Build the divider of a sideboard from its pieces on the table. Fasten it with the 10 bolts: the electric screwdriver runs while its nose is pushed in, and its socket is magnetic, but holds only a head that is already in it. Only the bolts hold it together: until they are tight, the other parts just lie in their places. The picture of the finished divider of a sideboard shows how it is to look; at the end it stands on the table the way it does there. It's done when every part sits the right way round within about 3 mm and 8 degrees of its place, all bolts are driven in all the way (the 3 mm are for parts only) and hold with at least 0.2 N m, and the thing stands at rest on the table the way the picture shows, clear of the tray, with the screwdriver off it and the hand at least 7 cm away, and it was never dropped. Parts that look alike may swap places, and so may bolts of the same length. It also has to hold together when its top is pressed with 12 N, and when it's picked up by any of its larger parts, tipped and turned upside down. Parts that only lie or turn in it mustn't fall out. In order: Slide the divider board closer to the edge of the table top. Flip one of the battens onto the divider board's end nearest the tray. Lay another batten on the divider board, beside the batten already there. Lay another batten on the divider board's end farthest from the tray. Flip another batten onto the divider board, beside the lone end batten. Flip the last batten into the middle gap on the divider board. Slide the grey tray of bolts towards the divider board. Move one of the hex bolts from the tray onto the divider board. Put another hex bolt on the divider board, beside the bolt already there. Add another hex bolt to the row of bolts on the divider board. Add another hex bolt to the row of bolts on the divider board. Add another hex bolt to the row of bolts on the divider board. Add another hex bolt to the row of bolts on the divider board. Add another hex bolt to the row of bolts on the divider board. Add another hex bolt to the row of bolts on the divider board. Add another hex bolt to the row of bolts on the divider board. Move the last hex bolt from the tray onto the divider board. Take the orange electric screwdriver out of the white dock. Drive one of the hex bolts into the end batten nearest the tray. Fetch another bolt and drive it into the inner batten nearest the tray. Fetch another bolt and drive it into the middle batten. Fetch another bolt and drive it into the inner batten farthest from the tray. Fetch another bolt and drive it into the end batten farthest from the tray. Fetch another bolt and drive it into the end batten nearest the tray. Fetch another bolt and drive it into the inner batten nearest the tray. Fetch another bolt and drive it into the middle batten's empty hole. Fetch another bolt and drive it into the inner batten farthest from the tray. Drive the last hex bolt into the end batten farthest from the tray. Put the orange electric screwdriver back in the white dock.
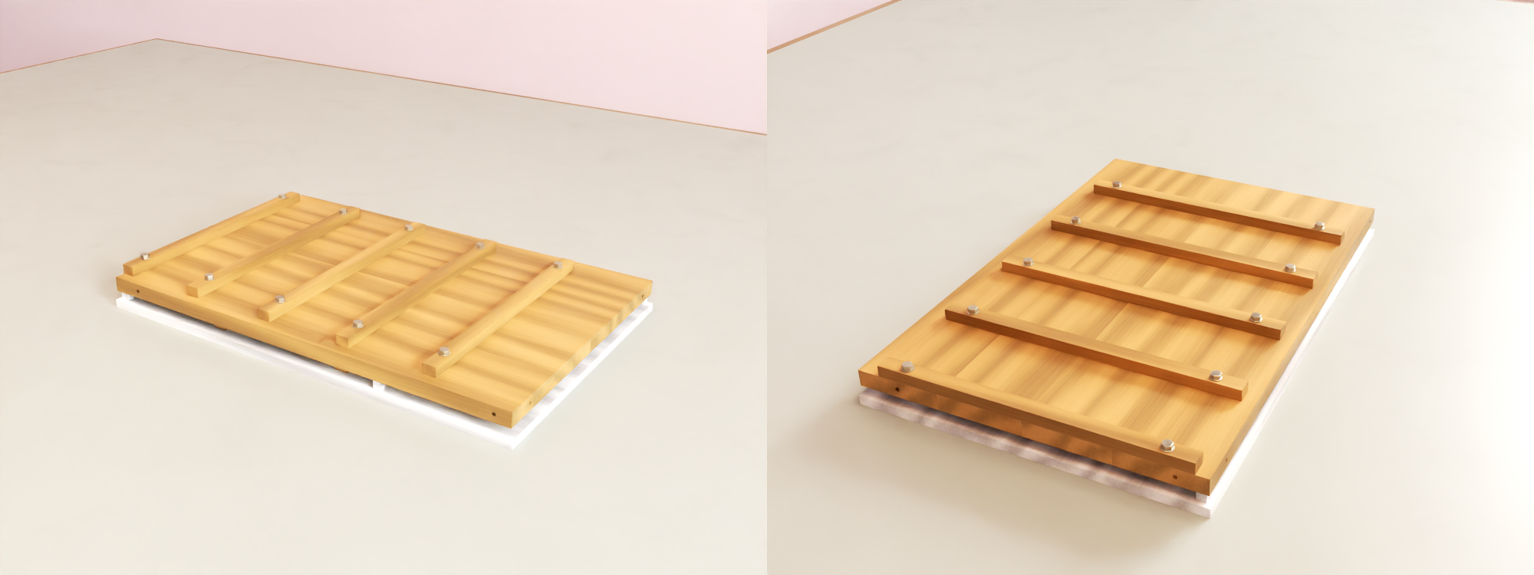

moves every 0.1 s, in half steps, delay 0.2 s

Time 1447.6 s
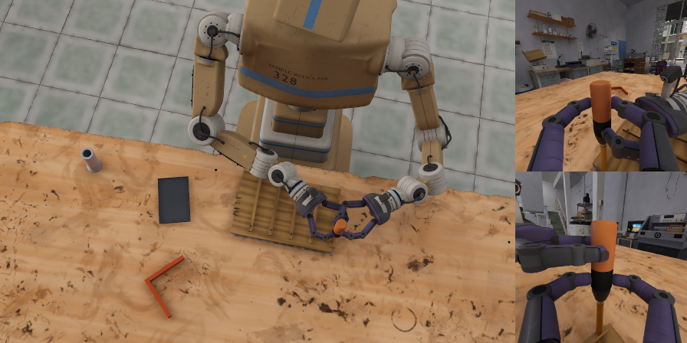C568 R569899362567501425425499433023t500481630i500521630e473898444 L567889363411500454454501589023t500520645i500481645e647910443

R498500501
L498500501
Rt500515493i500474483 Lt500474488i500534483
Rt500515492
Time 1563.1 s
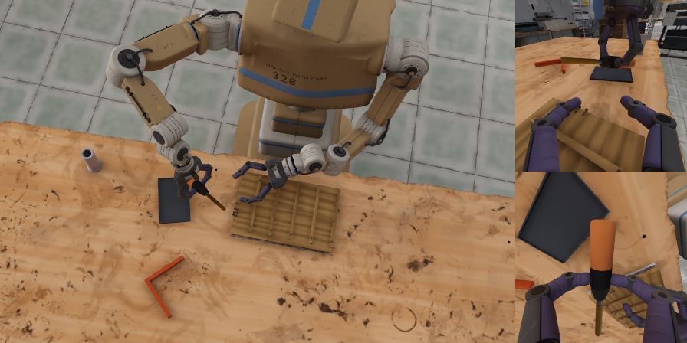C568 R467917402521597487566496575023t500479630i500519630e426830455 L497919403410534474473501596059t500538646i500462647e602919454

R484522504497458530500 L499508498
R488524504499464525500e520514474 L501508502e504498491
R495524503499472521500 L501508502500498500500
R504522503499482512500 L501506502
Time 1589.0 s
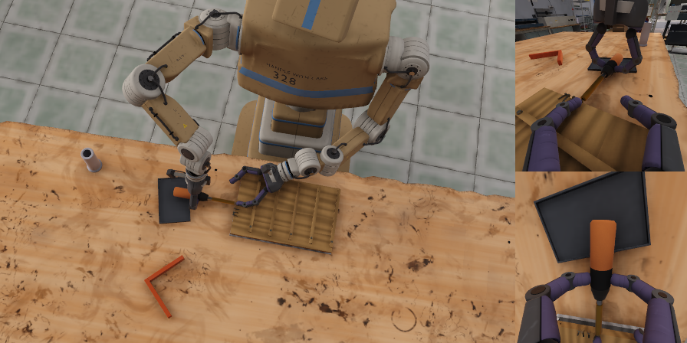C568 R465931400496599486519514597023t500479630i500519630e437833443 L495928403410535473472502596059t500538646i500462647e603919455

hold
hold
hold
Li500500499
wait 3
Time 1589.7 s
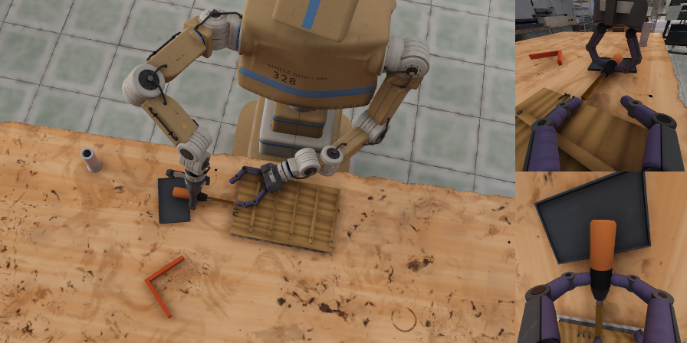C568 R465931400495599486519514597023t500479630i500519630e437833443 L495928403410535473472502596059t500538646i500462646e603919455

Li500500501
hold
hold
hold
R504498503 Li500501501
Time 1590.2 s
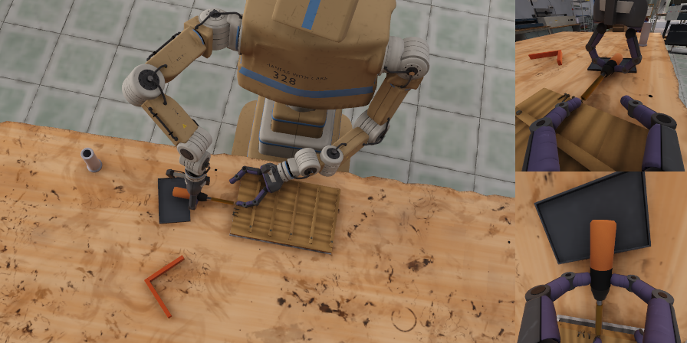C568 R465931400495599486519514597023t500479630i500519630e437833443 L495928403410535473472502596059t500538646i500462646e603919455

hold
R504498503
R504496503
R505496502
R507496501
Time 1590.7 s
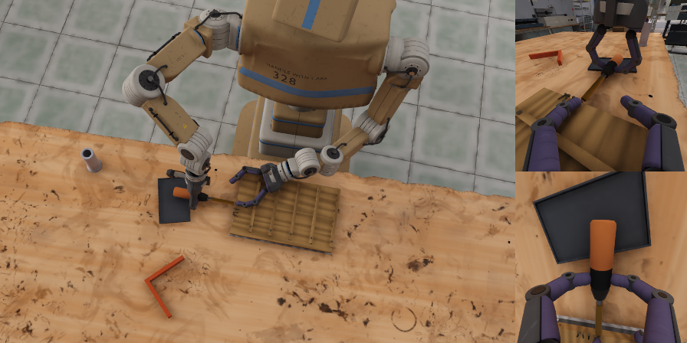C568 R465931400495599486519514597023t500479630i500519630e437833443 L495928403410535473472502596059t500538646i500462647e603919455

hold
R505494502
hold
hold
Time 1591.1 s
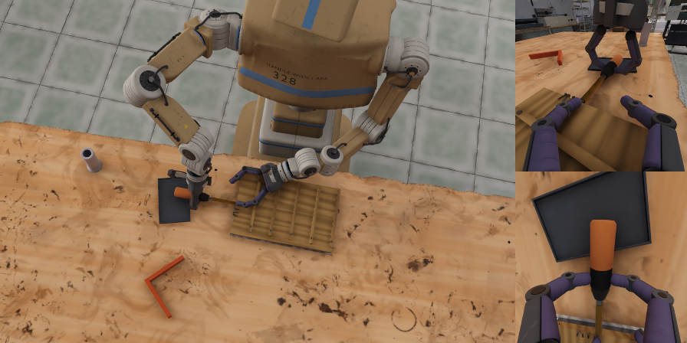C568 R466931400495599486519514597023t500479630i500519630e438833443 L495928403410535473472502596059t500538646i500462647e603919455

Li500501500
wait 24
Li500500499
hold
hold
Li500500501
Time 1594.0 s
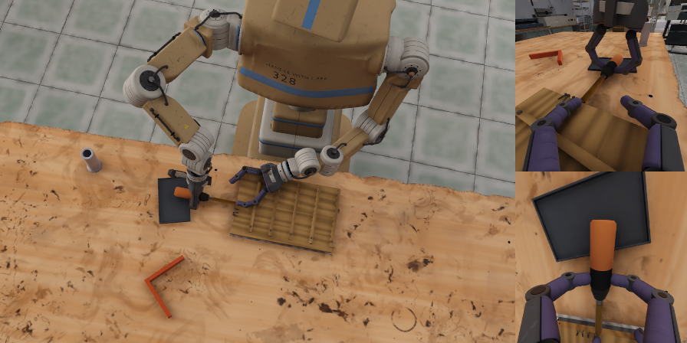C568 R466931400495599486519514597023t500479630i500519630e438833442 L495928403410535473472502596059t500538646i500462646e603919455

hold
R504496500
R507496501 Li500501501
R511496499
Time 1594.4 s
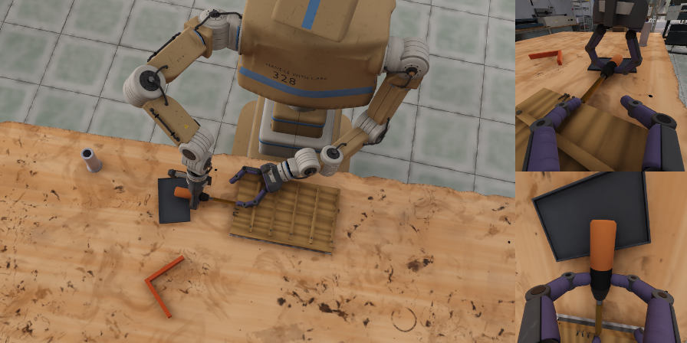C568 R466931400495599486519514597023t500479630i500519630e438833442 L495928403410535473472502596059t500538646i500462646e603919455

hold
R511494499
hold
hold
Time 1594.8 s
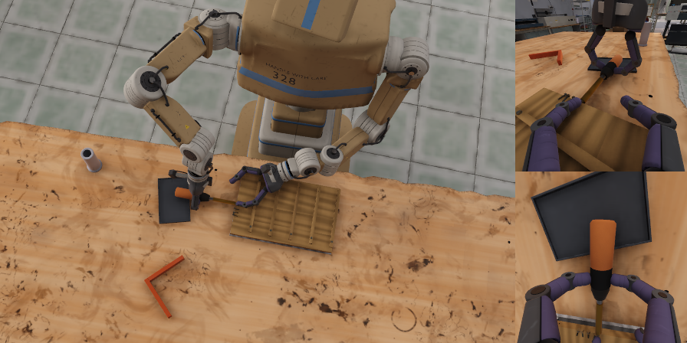C568 R466931400495599486519514597023t500479630i500519630e438833442 L495928403410535473472502596059t500538646i500462647e603919455

R505494502 Li500502500
R501494502
R499496503
R498496501
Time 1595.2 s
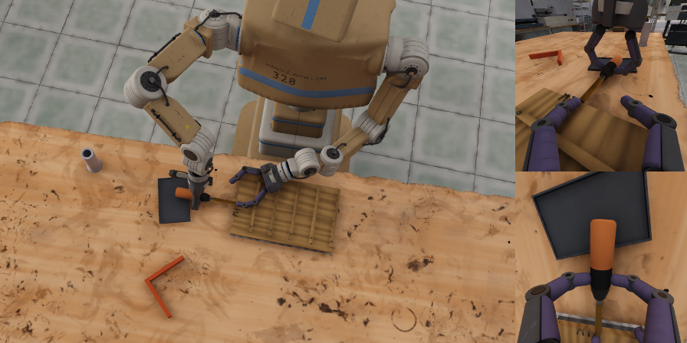C568 R467931399495599486519514597023t500479630i500519630e438833442 L495928403410535473472502596060t500538646i500461647e603919455

Li500503500
R499496503
hold
R499496503 Li500503499
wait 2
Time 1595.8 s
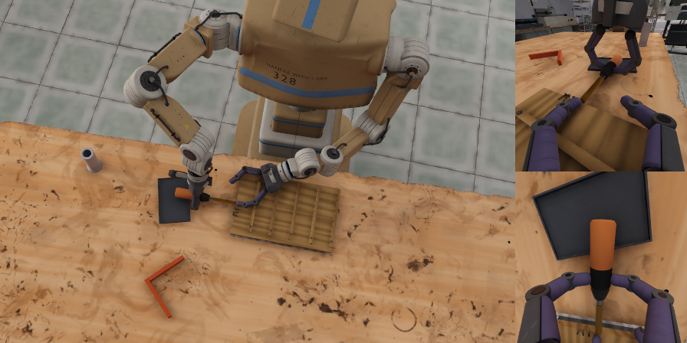C568 R466931399496599486519514597023t500479630i500519630e438833442 L495928403410535473472502596059t500538646i500462647e603919455

hold
hold
hold
hold
hold
Li500501500
hold
hold
hold
hold
Li500501501
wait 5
L504500504i500502499
L504498504
L504496503
L503494501
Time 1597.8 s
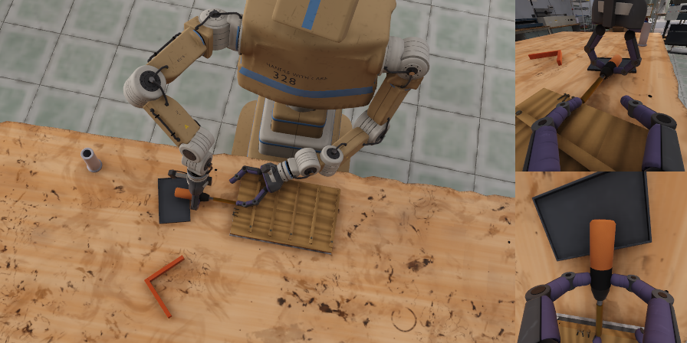C568 R466931400495599486519514597023t500480630i500519630e438833442 L495928403410536473472502596058t500538646i500463647e603919455

L503492501
R501494502 L502492499
R499494503 L500490500i500499500
R497496504 L499490498
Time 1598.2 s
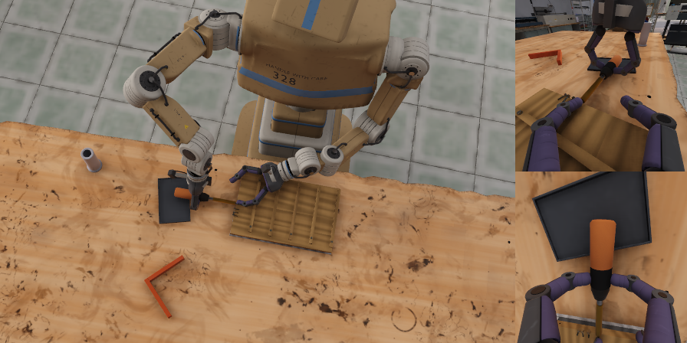C568 R466931399495599486519514597023t500480630i500519630e438833442 L495927403411536473472501596057t500538646i500464646e603919455

R494496505 L501490497e501494484
R491496505 L500492496
R489494505 L502494495e505494479
R489496505
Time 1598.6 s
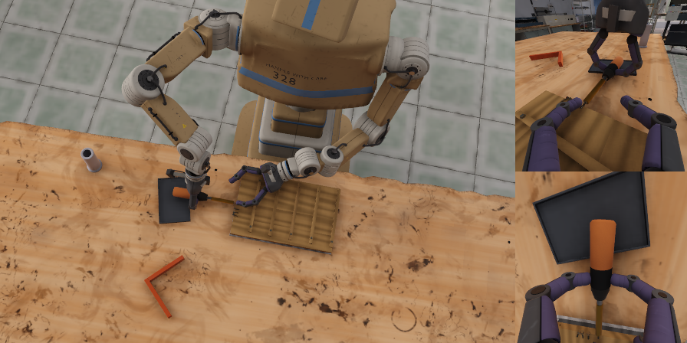C568 R464931400495599486519514597023t500480630i500519630e437833443 L495925402411536473472501596058t500538646i500463646e603919454

R494496505
R497496504 L501496502
hold
hold
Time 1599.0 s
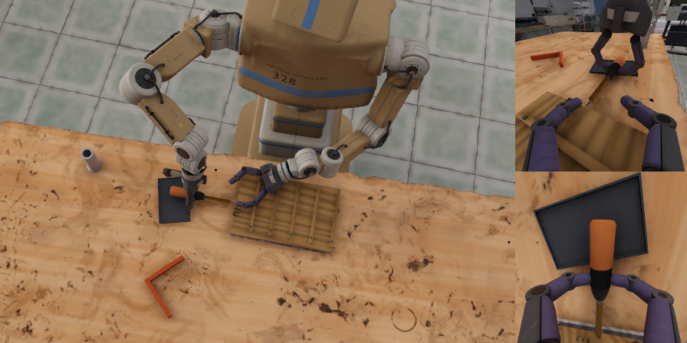C568 R462931401496599486519514597023t500480630i500519630e435833445 L495925402411536473472501596058t500538646i500463646e603918451

hold
hold
hold
hold
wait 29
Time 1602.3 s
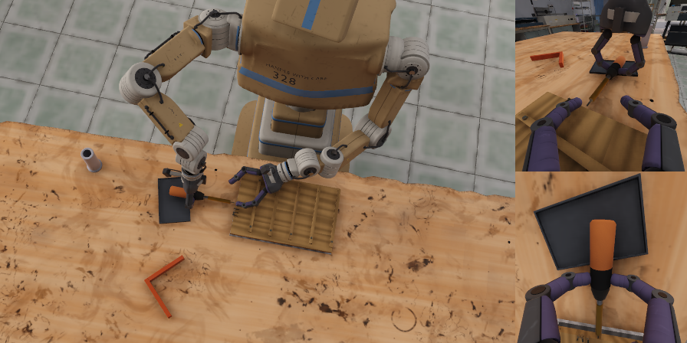C568 R462931401495599486519514597023t500480630i500519630e435833445 L495925402411536473472501596058t500538646i500463646e603918451

hold
hold
hold
hold
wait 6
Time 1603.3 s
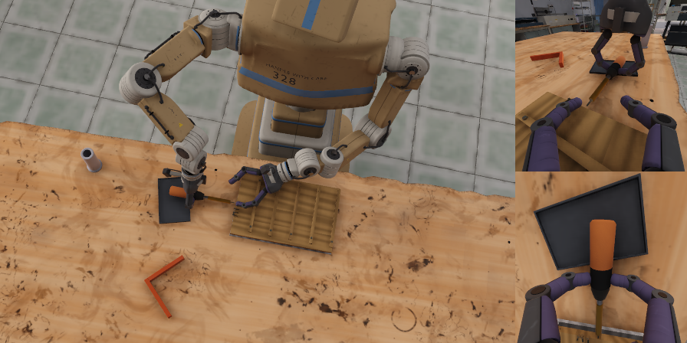C568 R462931401495599486519514597023t500480630i500519630e435833445 L495925402411536473472501596058t500538646i500463646e603918451

hold
hold
hold
hold
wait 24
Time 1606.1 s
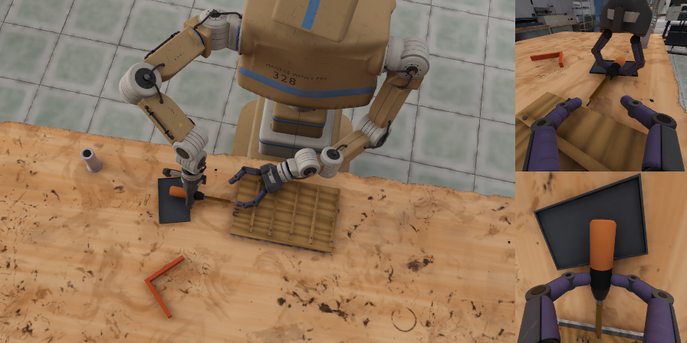C568 R462931401495599486519514597023t500480630i500519630e435833445 L495925402411536473472501596058t500538646i500463646e603918451

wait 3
R501492502 L505496502
R501488502 L507492501
R499478503 L511488504
R496468502 L513484504
R499456503499504498500 L519482506
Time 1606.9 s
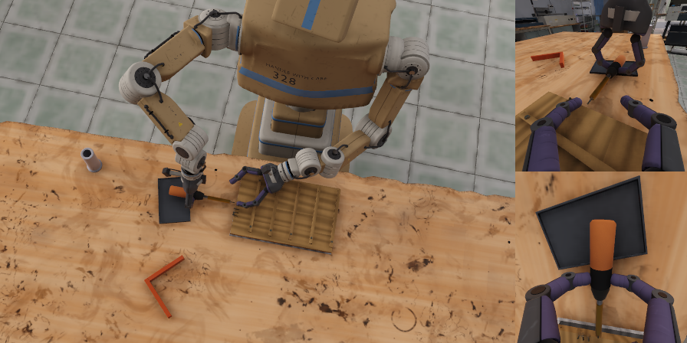C568 R462930401495599486519514597023t500480630i500519630e435833445 L495924401411536473472501596058t500538646i500463646e604918451

R504446504500508496500 L521480507
R514446506501516488500 L522478509
R522452504501526479500 L521476507
R530458505499534471500 L519474506
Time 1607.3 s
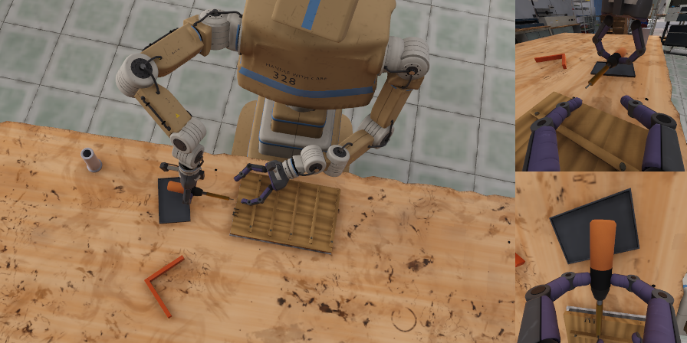C568 R462921401498599486523514596023t500480630i500519630e433828448 L499921403411536473472501596058t500538646i500463646e606919452

R535464507502538468500 L516474505
R539468507503542465500e476506523 L518474504
R539472507505542466500 L518474504e509496482
R541472506507542465500 L519474506
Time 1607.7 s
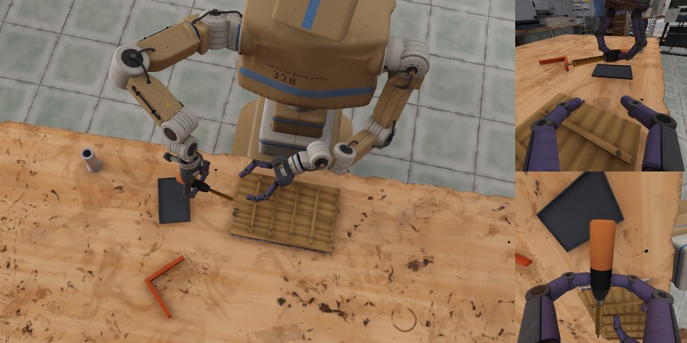C568 R469913402515598485550506586023t500479630i500519630e428828454 L503916404411536473472501596058t500538646i500463646e608919451

R539476507510540466500 L520478508501500502500
R538478508511540465500 L520476508500502504500
R538480505515540463500 L522478509498502505500
R538480505518540464500 L521478507498502505500
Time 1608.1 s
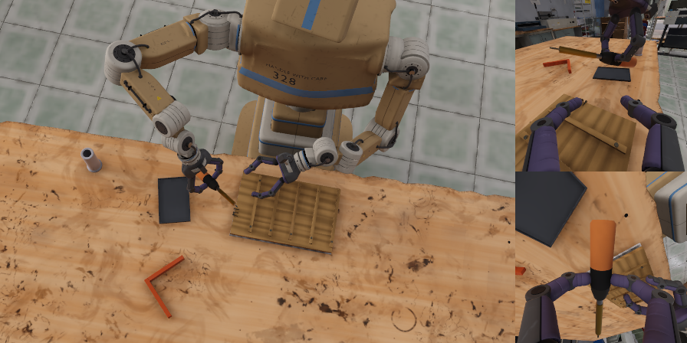C568 R478908403534592482574485566023t500479630i500519630e423831459 L507911405410535473472501596058t500538646i500463646e610918449

R536480504519540466500 L521480507499502507500
R536480504520538465500i500480489 L523480506499502507500
R538482503520536465500e488520513 L524480503497502508500
R536484504523536466500 L524480503497502508500
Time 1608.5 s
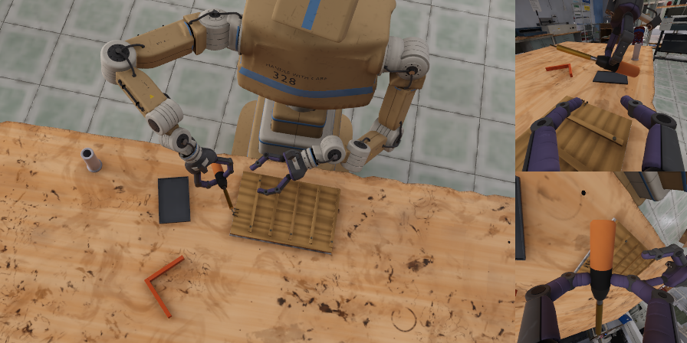C568 R486904404552583481582458538023t500479630i500519630e419836462 L511907406409531474473501596058t500538646i500463646e613919449

R535484507525536465500 L525480505499502507500
R535486507525534465500i500481489 L525480505498502505500
R535486507526532467500t500512493 L524478503498502505500
R534486505528532466500 L522480504497502508500
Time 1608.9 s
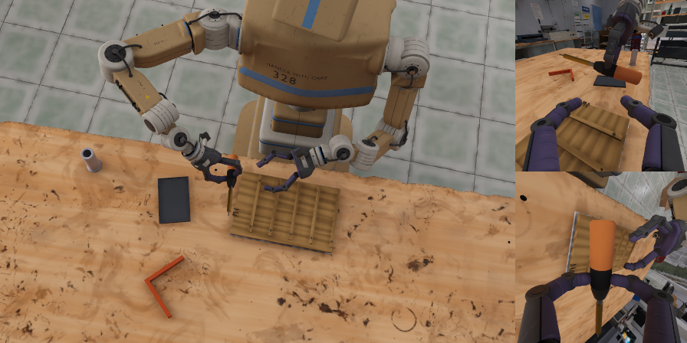C568 R495901405568570478572431502023t500479630i500519630e416843466 L517902407407526475474501597058t500538646i500463646e619919449

R533486503529532465500 L523482506497502508500
R532488506529530465500 L524480508499502507500
R535488507529528465500 L524478508499502507500
R535488507531528464500 L523478506499502507500
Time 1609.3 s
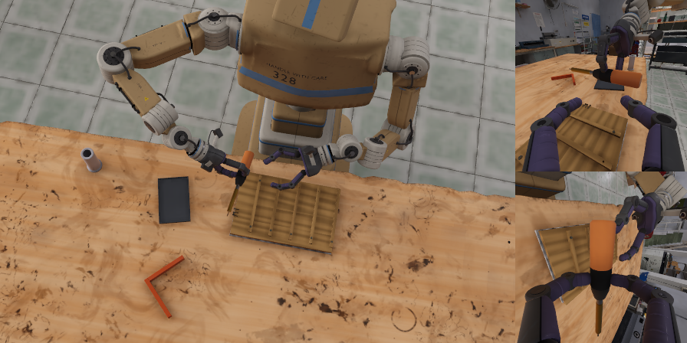C568 R502898405578558475552419474023t500479630i500519630e414848468 L521899408405521476475501597058t500538646i500463646e622919450

R535490507533528463500 L527478504497502508500
R534490505534526465500 L525480505496502506500
R534490505534524465500 L525480505498502505500
R532490506531522464500e502524499 L523480506499502507500
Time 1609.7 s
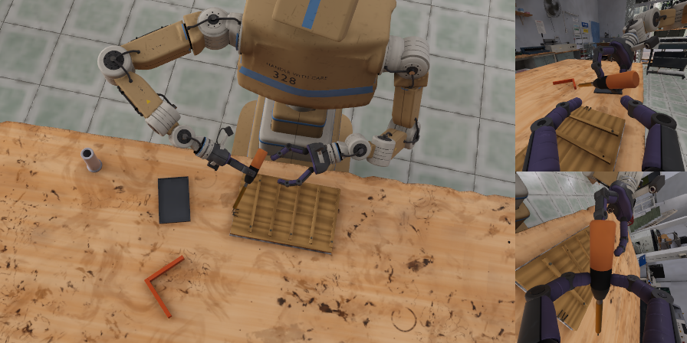C568 R509896406585543470522419446023t500479630i500519630e414854471 L526894409404516477476501597058t500538646i500463646e627918450

R531492509531522464500 L523480506497502508500
R521494507522514478500 L516486505
R509494504509506491500 L508492503
hold
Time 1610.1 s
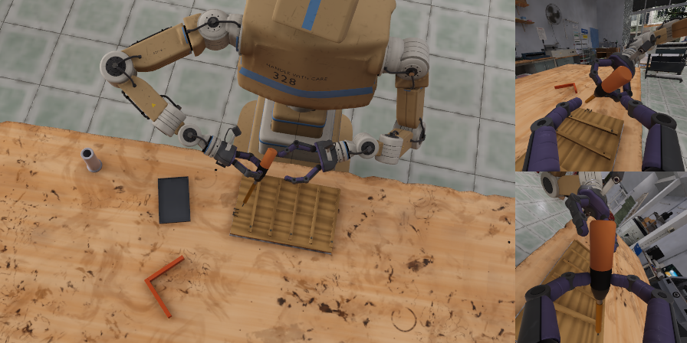C568 R516895407589528464492433426023t500479630i500519630e414860471 L531891410403511478478501597058t500538646i500463646e632919450

hold
hold
R504498503502500499500
R513496504513508487500 L511492504499500503500
R527494504526516471500 L518484504499502507500
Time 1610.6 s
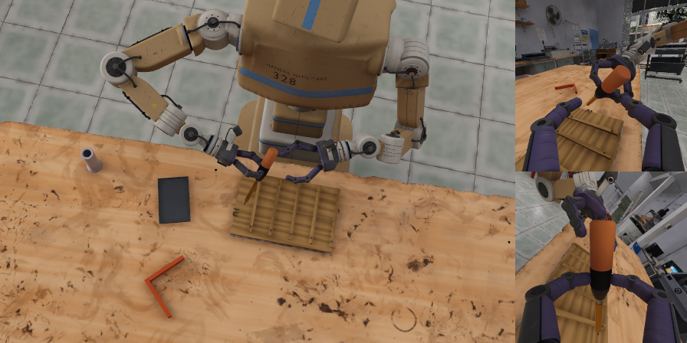C568 R516894407589527463489434425023t500479630i500519630e414861471 L531890410403511478478501597058t500538646i500463646e633918450

R534494505533518463500 L521478507499502507500
R535496507535518462500 L523476506499502507500
R535496507535518462500 L525476505497502508500
R535498507535518462500 L527480504497502508500
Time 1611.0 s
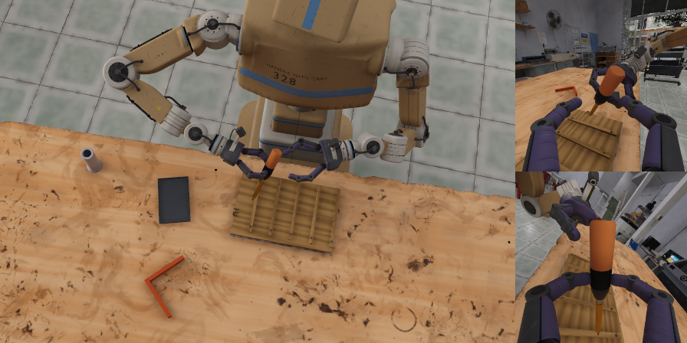C568 R521894407589518459472451417023t500479630i500519630e415866470 L534888410403508478478500598058t500538646i500463646e635918450

R530498507531514464500 L524482503498502505500
R527498509527512469500 L520482503498502505500
R519498506519510479500 L513488504
R512500505512506487500 L509494504499500503500
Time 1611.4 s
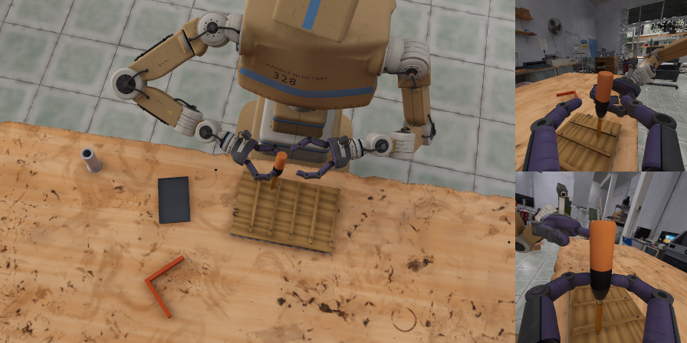C568 R528893408587504451452485414023t500479630i500519630e419876469 L539883411402503480480501598058t500538646i500463646e640917451

R506500504505502493500
hold
hold
R501496502
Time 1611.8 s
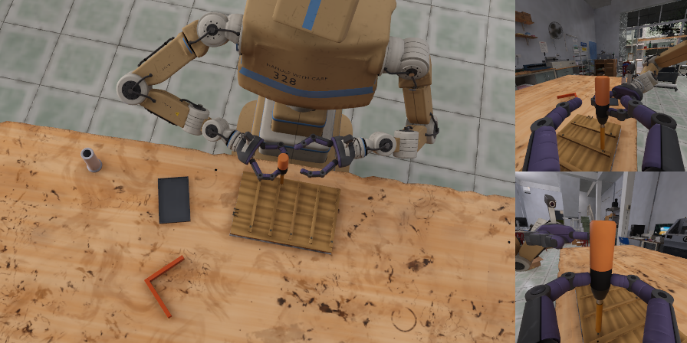C568 R531894408585500447447500415023t500479630i500519630e421881469 L541882411402501480480501598058t500538646i500463646e642917452

hold
hold
hold
hold
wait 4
